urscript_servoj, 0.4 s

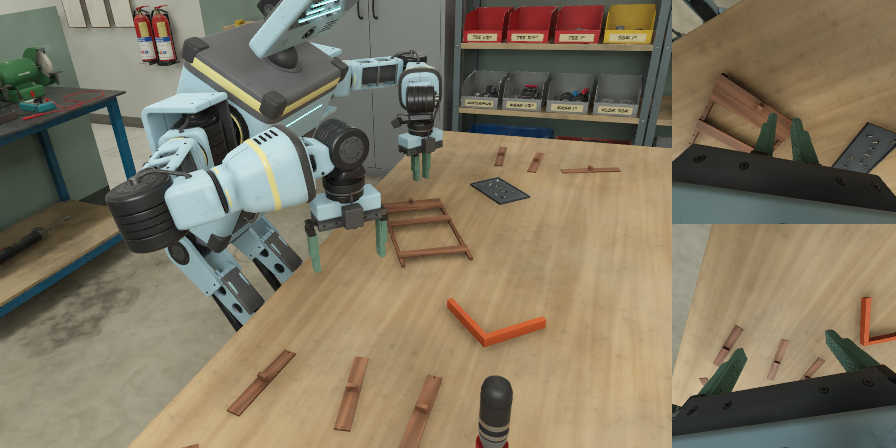R joints 125 69 -84 121 -84 98 -82, 429 -329 173, 0 0 -100, 71 70 0, 110. L joints 111 64 -87 136 83 -89 -145, 369 256 79, 1 0 -100, 59 81 0, 21. Torso joints 353. Base. Camera 800 -1059 674, -42 78 -47, 90 44 -7
servoj([2.1748, 1.2005, -1.4602, 2.1075, -1.4612, 1.7066, -1.4336]) # right
rq_move(0) # right
servoj([1.9328, 1.1242, -1.5107, 2.3737, 1.4401, -1.5477, -2.5260]) # left
rq_move(207) # left
set_torso([0.353])
set_base([0.000, 0.000, 0.0000])

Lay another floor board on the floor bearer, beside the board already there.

servoj([2.1714, 1.2005, -1.4626, 2.1078, -1.4644, 1.7036, -1.4339]) # right
servoj([1.9136, 1.2850, -1.4544, 2.2541, 1.4759, -1.5434, -2.1014]) # left
rq_move(214) # left
set_torso([0.354])
